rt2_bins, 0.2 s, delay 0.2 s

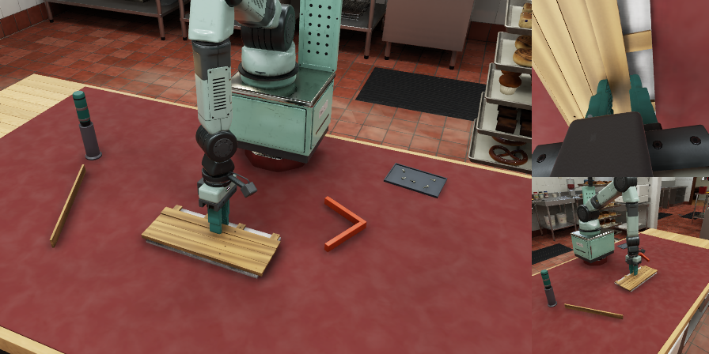R 383 4 32, 7 0 -100, -100 1 -7, 24. Camera 1157 458 811, -74 -32 -59, -39 92 -1

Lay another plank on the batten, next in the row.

0 128 128 129 128 128 128 148
